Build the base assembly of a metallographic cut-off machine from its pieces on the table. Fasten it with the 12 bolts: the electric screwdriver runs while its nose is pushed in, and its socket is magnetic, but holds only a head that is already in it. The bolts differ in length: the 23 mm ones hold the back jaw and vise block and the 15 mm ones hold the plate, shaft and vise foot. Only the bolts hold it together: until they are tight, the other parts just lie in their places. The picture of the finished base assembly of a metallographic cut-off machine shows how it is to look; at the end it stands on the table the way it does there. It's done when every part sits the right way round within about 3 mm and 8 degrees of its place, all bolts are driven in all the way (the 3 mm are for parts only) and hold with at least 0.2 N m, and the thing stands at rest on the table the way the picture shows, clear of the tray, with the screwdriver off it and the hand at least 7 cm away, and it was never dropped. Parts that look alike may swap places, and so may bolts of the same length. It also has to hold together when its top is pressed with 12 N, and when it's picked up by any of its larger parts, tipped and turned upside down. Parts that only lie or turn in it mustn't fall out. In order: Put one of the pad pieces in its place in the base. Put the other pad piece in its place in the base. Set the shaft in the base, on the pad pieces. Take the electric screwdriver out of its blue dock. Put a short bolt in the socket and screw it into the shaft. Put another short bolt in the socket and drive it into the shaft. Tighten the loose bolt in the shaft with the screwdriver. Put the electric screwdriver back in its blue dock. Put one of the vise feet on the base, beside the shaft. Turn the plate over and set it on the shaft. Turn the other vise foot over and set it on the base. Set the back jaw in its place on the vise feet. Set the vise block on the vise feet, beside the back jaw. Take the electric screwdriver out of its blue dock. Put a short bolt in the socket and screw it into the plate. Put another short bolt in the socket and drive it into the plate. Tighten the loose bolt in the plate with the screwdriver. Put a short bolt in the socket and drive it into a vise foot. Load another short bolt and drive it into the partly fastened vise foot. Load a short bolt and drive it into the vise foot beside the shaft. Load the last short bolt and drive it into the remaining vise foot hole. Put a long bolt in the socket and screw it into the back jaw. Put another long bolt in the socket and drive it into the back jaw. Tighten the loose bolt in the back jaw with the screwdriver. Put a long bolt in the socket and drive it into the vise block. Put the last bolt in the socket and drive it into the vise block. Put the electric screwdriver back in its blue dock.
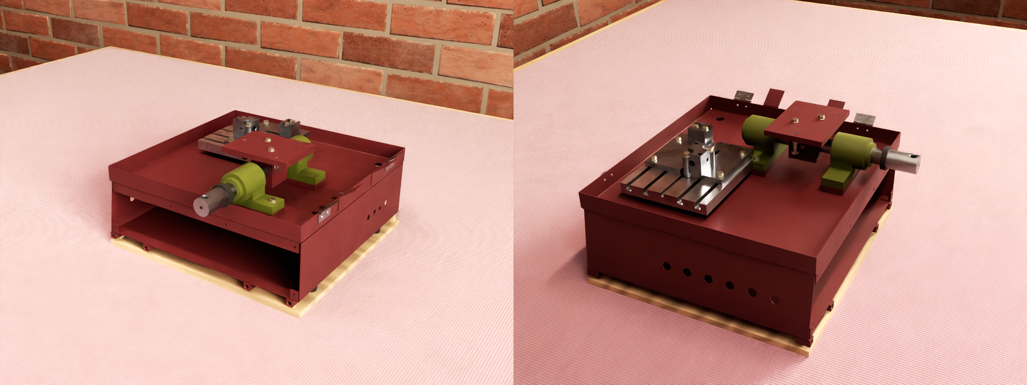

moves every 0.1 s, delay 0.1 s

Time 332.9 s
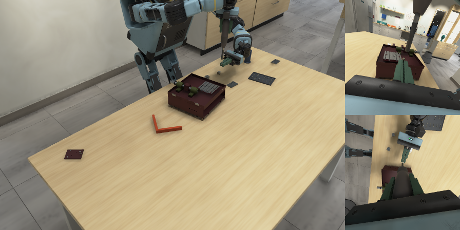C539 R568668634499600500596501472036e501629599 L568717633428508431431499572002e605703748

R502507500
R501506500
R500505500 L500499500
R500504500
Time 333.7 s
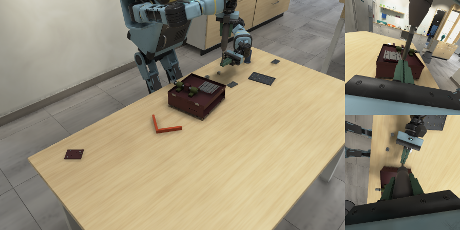C539 R569673634500600500596500472036e502631598 L568717633428508431431499572002e605703748

R500508500
hold
hold
hold
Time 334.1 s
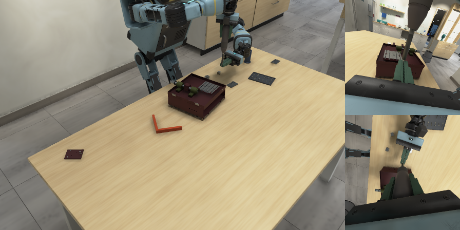C539 R569675634499600500596501472036e502632598 L568717633428509431431499572002e605702747

R499502500
R499499501
R499498501
R500499501
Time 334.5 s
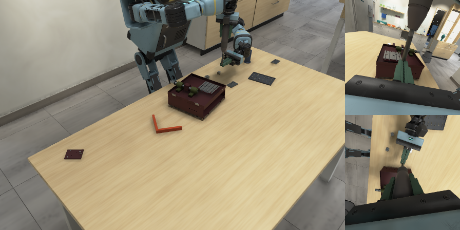C539 R568674634499600500596500472036e502632598 L568717633428508431431499572002e605702747

hold
R500500500
hold
hold
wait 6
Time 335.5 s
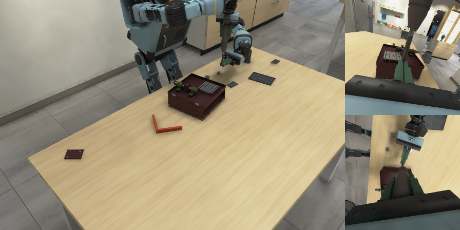C539 R569674634499600500596501472036e502631598 L568717633428508431431499572001e605702747

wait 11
R499500501
L500499500500500500514
L500499500500500500512
hold
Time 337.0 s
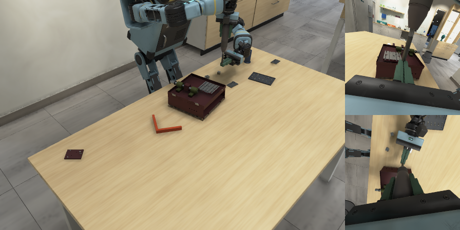C539 R568674634499600500596501472036e502631598 L568717633428508431431499572008e605702747

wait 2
R500499500
hold
R500497499
R501494499
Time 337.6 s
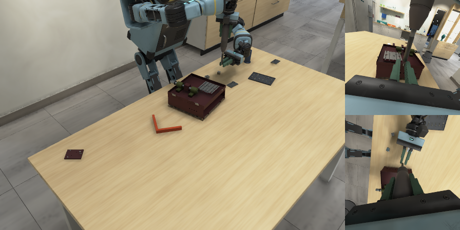C539 R568674634499600500596501472036e502631598 L568717633428508431431499572013e605702747

R501488499
R500483501
R500483501
R500486501
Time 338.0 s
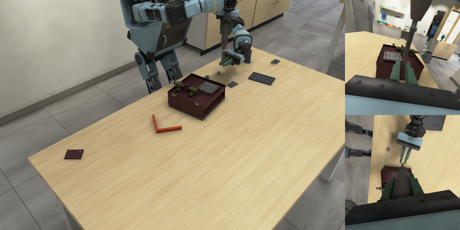C539 R568669634499600500596501472036e502629599 L568716633428508431431499572013e605702747

R499491500
R500495500
R500497500
hold
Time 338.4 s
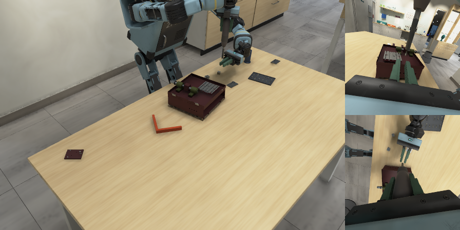C539 R568666634499600500596501472036e502628599 L568716633428508431431499572013e605702747

hold
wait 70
R499499499 L501500501
R493501493 L508501506502500499500
R485502486 L517503511505500496500
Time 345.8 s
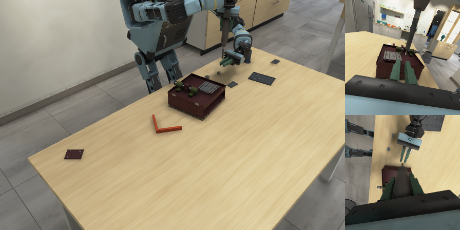C539 R568666634499600500596501472036e502628599 L568717633428508431431499572013e605702747

R476503477 L529511513513499491500
R470504470e466504477 L538520514521499486500
R467504466 L544523515524498483500
R466503465500499500500 L545523516525498482500
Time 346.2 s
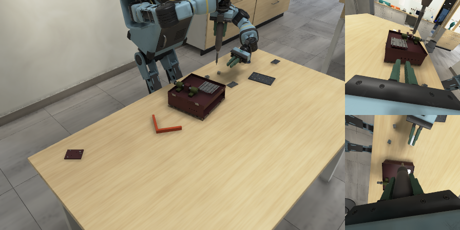C539 R557669623500600500596500472036e491630592 L582723639432535435429493571013e612692751

R465504464 L545521516525497481500
R464507464500500500500 L545521516525496480500e514465488
R463507465e455507486 L545520517525496480500
R464505466 L547519519525495480500
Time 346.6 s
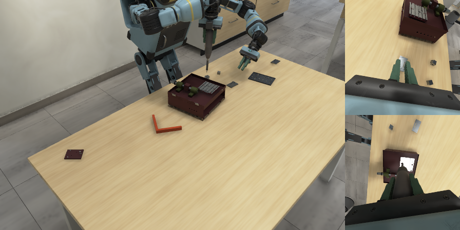C539 R542672607500600500596500472036e474634583 L601732646450573453424489564013e619677748

R471503472 L548520519524494480500
R480505479 L549521519523494480500
R489506487 L547520519522495480500
R494506494 L543518517520496481500
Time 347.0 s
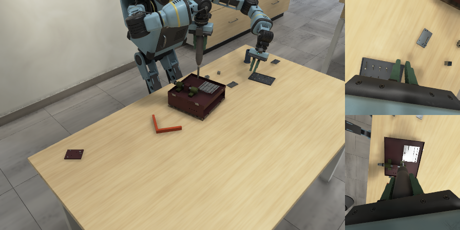C539 R531674596500600500596500472036e458637579 L622741655478596480415492553013e621668740

R497505498 L533512513515496485500
R499503500 L522507509510497490500
R500501501 L510504505505499495500
R501500501 L502501501502500498500
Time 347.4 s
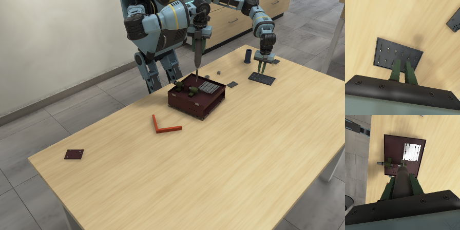C539 R530677595500600500596500472036e456638579 L636746660498600499412499547013e621666732

L500500500
R500499500
R500499500
hold
hold
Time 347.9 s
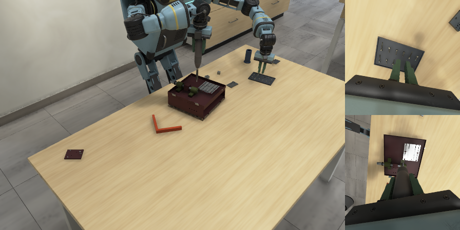C539 R530677595500600500596500472036e456639579 L636746660499600500412499547013e620666731

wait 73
R500500500 L499505499500500500503
R499503500 L498515498
R499508500 L497522498500500500494
R499513500 L496521498
